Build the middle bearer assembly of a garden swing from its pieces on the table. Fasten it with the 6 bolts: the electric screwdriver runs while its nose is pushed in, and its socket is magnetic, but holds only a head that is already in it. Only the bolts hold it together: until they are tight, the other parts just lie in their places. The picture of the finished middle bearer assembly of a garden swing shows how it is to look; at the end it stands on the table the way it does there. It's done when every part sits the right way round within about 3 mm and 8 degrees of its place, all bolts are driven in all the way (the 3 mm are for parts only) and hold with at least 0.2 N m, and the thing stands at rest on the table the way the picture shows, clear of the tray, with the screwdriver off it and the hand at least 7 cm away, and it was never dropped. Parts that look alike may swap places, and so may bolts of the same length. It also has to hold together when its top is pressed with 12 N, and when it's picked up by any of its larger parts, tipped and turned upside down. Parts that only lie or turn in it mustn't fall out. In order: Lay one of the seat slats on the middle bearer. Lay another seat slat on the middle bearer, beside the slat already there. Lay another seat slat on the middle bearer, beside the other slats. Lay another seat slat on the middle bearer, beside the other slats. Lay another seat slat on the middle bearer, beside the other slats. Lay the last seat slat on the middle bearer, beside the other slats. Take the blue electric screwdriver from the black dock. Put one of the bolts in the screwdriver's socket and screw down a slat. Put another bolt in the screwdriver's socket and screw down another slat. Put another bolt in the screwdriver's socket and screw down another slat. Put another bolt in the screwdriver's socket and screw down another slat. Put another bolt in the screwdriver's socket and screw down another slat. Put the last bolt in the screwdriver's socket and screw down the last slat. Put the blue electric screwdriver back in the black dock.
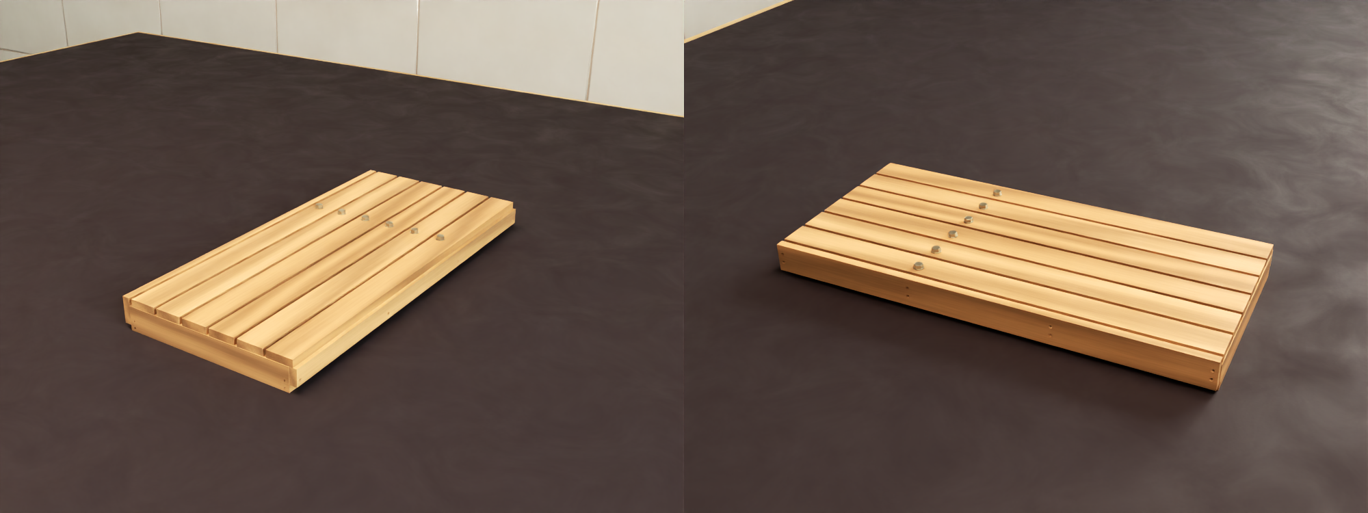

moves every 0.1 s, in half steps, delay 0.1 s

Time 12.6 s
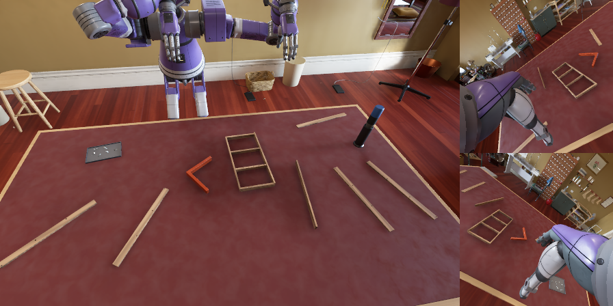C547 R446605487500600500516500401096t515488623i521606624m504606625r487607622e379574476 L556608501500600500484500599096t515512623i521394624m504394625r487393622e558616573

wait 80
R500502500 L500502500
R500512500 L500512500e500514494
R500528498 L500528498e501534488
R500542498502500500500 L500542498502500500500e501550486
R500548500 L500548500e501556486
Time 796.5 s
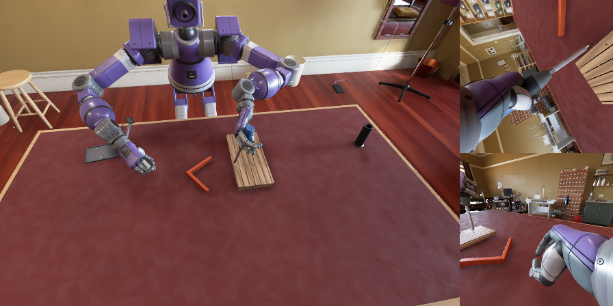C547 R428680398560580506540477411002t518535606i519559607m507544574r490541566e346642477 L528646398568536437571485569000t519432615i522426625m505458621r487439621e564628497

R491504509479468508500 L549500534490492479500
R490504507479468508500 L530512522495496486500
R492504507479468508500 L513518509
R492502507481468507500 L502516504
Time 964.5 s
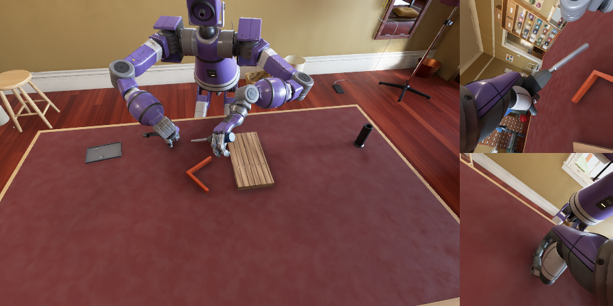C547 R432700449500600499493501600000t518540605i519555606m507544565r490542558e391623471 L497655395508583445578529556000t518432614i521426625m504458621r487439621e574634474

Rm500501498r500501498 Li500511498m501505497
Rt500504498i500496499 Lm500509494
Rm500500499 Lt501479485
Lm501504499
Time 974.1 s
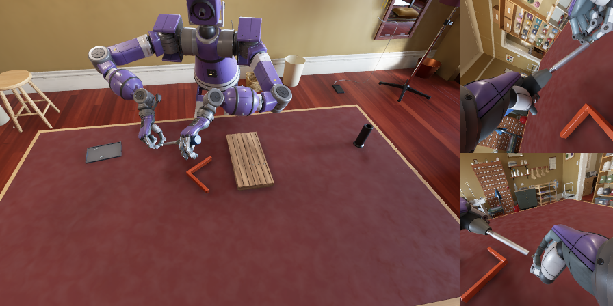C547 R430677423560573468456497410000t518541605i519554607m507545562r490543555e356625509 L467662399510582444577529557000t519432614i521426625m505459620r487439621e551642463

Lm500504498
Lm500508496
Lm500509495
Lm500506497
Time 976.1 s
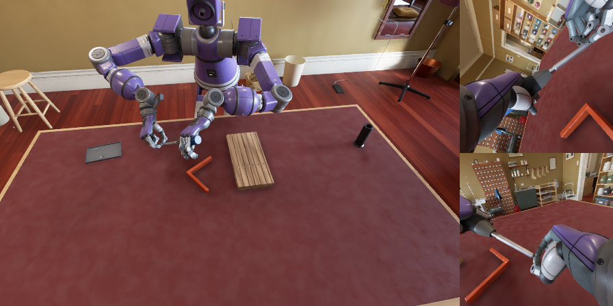C547 R432675423560573468456497410000t518541606i519553607m507545562r490543555e357625507 L467662399510582444577529557000t518432614i521426625m505457622r487439621e551642463

Lm500508495
R500502500502498500500 Lm500509494
R500502498508494495500 Lm500508495
R500504496516492493500t500505497i500497499 Lm500506497
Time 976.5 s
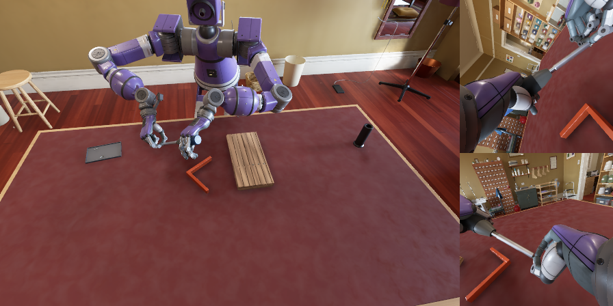C547 R432676423561573470457498410000t518541606i519552606m507545562r490543555e357625507 L467662399510582444577530557000t519432614i521426625m505458620r487439621e551642463

R500504498519488491500t500506497 Lm500504498
R500500502496502500500
Ri501496498 Lm500506497
hold
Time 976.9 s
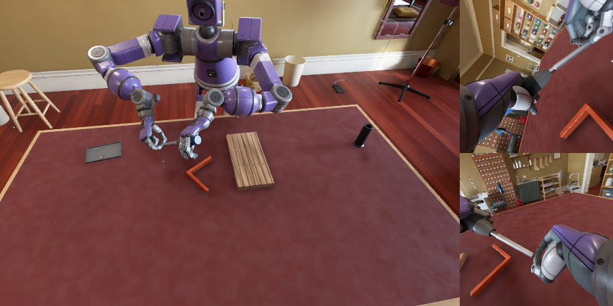C547 R432676423563573474459503409000t518542606i519552607m507545562r490543555e357624506 L467662399510582444577529557000t519432614i521426625m505458621r487439621e551642463

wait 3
Lm500505497
hold
hold
Rt500502498i500499499m500499503r500499503
Rt500497500i499503501m500499506r500497506
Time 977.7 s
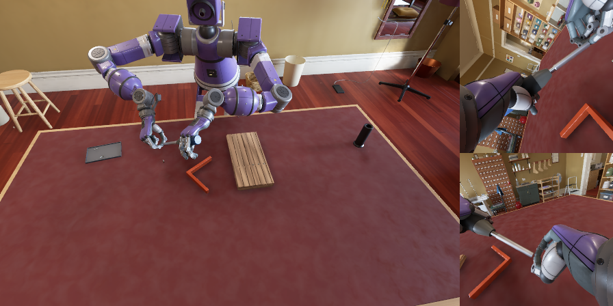C547 R432676423563573473459502409000t518542606i520552607m507545563r490543556e357624507 L467662399510582444577529557000t519432614i521426625m505458621r487439621e551642463

Rt500494501i499506501m500498509r500498506
Rt500494501i499506501m500500506r500499506
Rr500500505
Rm499500502
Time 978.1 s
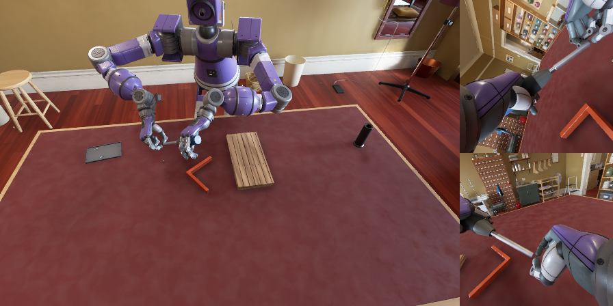C547 R432676423563573473459502409000t518536606i519558608m507543571r490540563e357624507 L467662399510582444577529557000t519432614i521426625m505458621r487439621e551642463

Rm499500502
R498500500m500500502
R494502502m500500502
R488506505
R486508507
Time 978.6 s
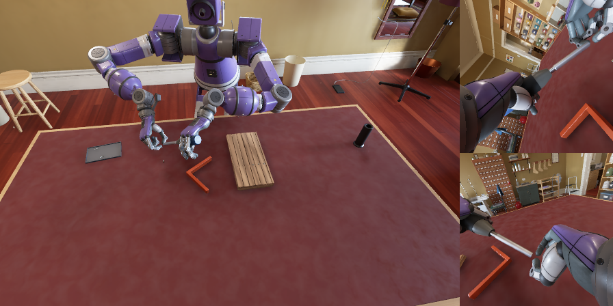C547 R432676423563573473459502409001t518535606i518559608m506543574r490540566e357624507 L467662399510582444577529557000t519432614i521426625m505458621r487439621e551642463

R488508507 Lm500505498
hold
hold
hold
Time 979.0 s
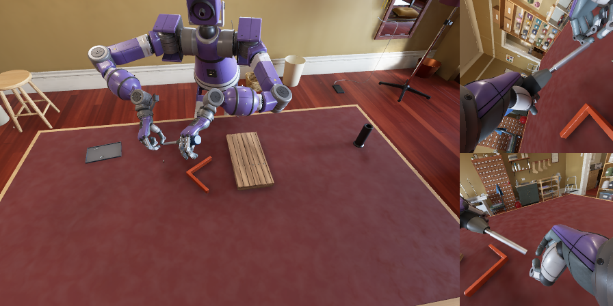C547 R430678424563573473459502409001t518535606i518559608m506543574r490540566e356625509 L467662399510582444577529557000t519432614i521426625m505458621r487439621e551642463

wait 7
Lt502480486
hold
hold
Lt502479484
hold
Li500510499
hold
Lt502480486
Li500511498
Lt502480485
Lt502479484i500510498
hold
Lt502480485
hold
hold
hold
hold
Li499510499m500506497
hold
Lm500506496
Lm500507496
hold
Lm500505497
Lm500505498
Lt503480485
hold
Lm500507496
hold
hold
Lm500505497
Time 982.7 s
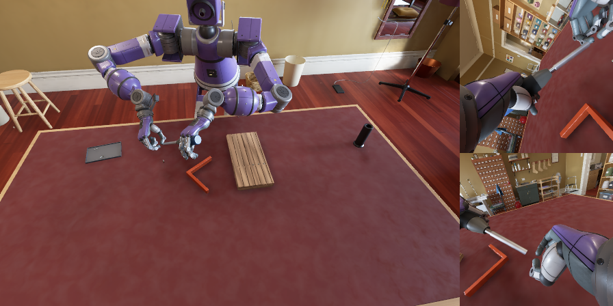C547 R430678424563573473459502409001t518535606i518559608m506543574r490540566e356625509 L467662399510582444577529557000t519432614i522426625m505458621r487439621e551642463

hold
hold
hold
hold
hold
hold
hold
Li499511498
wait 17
Lm500505498
hold
hold
Lm500505497
L502498500
L512496497502502500500
L523492490502506500500m500506497
R500500500 L539488483502510502500
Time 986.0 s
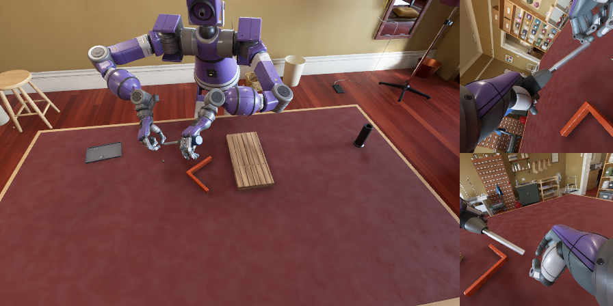C547 R429678424563573473459502409001t518535606i518559608m506543574r490540566e356625509 L469662398510583444577529556000t519432614i522427625m505458621r487439621e552642463

L557486478502512502500m500505497
L572484475502514500500m500504498
L584484474502518500500
L586484472502518500500
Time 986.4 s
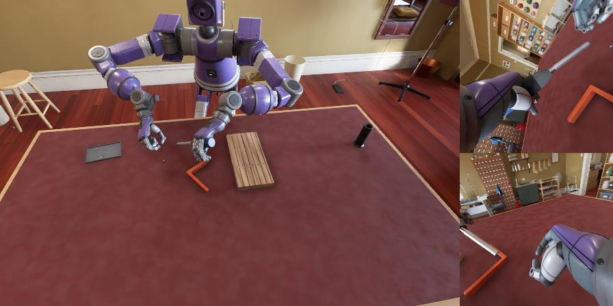C547 R429678424563573473459502409001t518535606i518559608m506543574r490540566e356625509 L482659393505583444583528548000t519432614i522427625m505458621r487439621e562637467

L578486472502518500500m500507496e548462525
L568488473502516500500
L558488474502512500500
L541488481502510500500m500503499
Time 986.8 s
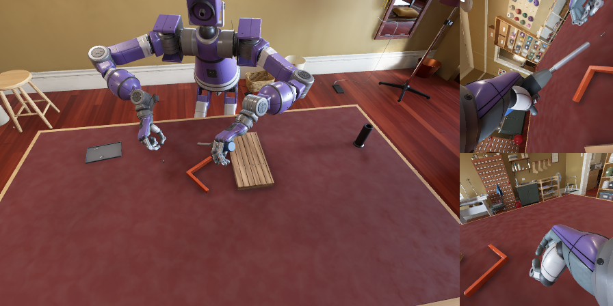C547 R430678424563573473459502409001t518535606i518559608m506543574r490540566e356625509 L498657387498583445589527538000t519432614i521427625m505459620r487439621e573630473

Rt500499500i500501500 L527490490m500501500
R498504502508506505500 L514494495502502502500m500503499
R498510504515512511500 Lm500506497
R502512504519516517500 Li500510498m501504498
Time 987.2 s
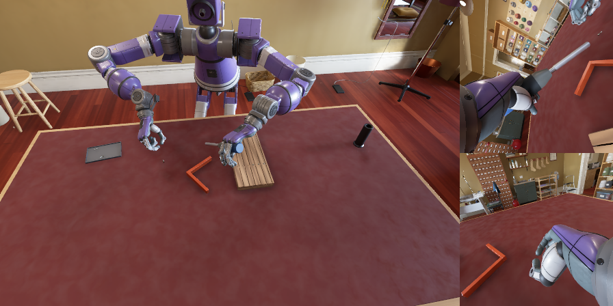C547 R429678424560576474455504411002t518535606i518560608m506543574r490540566e356625508 L503655384495584445590527534000t519432614i521426625m504457622r487439621e575628474

R502514502523518518500e523484454
R502514504526520520500 Lm500507496
R500514504524522520500 Lt500480486m499510494
R500516504522522520500 Lm500509495
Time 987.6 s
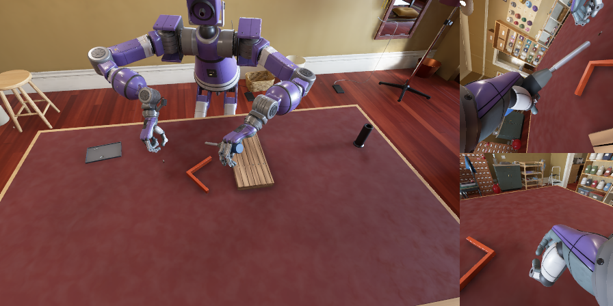C547 R429682425545587480442512419002t518534606i518560608m506543574r490540566e361622500 L503655384496584446590527534000t520432614i522426625m505458621r487439621e575628474

R500514502520522521500 Lm500504498
R500514502520522521500 Lt502479485m500501500
R500516504518522523500 Lm500502500
R502516504516524523500 Lt503479484m500505498
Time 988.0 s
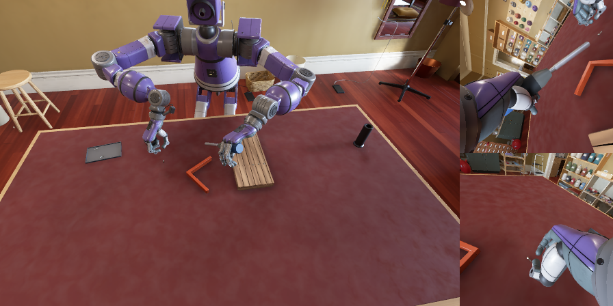C547 R428686426529595488427513433002t518534606i518560608m506543574r490540566e368621489 L503655384496584446590527535000t519433615i522427625m505457621r487439621e575628474

R502514504516524523500 Lm501504498
R500516504516524523500e553498454 Lm501505497
R502518504514524523500 Lt502480485m500509494
R502512502512520521500 Li499510499
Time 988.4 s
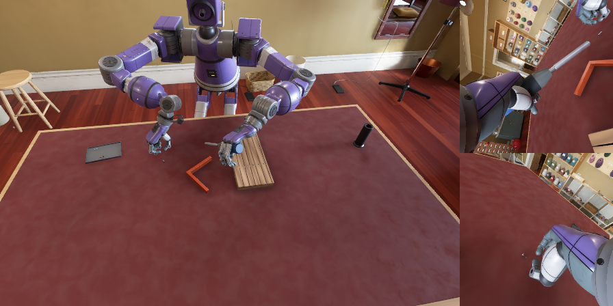C547 R427690427510599496414506449002t518534606i518560608m506543574r490540566e379622479 L503656384496584446590527535000t519432614i522426625m505457622r487439621e575629474

R502510502509516517500 Lm500504499
R500506502505508510500 Lm500501500
Li499511498m500502499
Lm501505497
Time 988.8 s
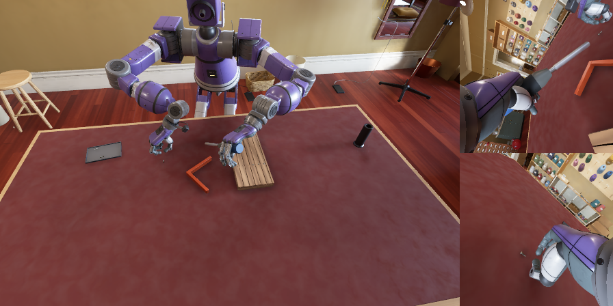C547 R427691428500600501410500457002t518534606i518560608m506543574r490540566e387623473 L503655384496584446590527535000t519432614i522426625m504457622r487439621e575629474

R500500500 Lm501503499
Lm501502500
Lm501503499
Lm501506497
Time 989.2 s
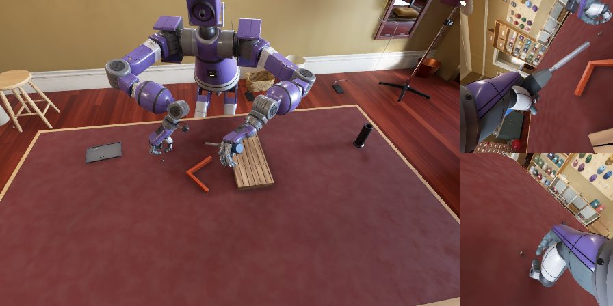C547 R427691428500600501410500457002t518534606i518560608m506543574r490540566e387623473 L503655384496584446590527534000t518432614i521426625m504456622r487439621e575629474

Lm501507496
Lm501506497
Lt502480486m501503499
hold
Lm501505497
Li500509499
hold
R499504492500502500500 Lt503479484m501504498
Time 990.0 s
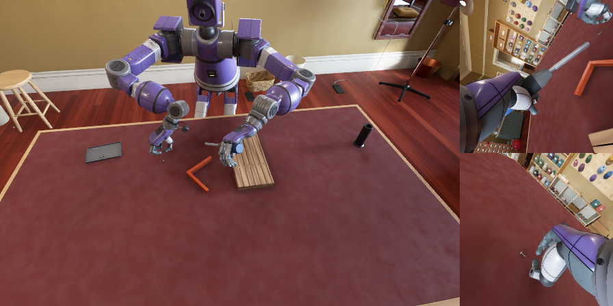C547 R427691428500600501410500457002t518534606i518560608m506543574r490540566e387623473 L503655384496584446590527534000t518433615i521427625m504457622r487439621e575629474

R501512482500504500500
R502518478498504498500 Li499510499
R502520476498504498500 Lm501505497
R501522482500504500500 Lt503480486i499511498
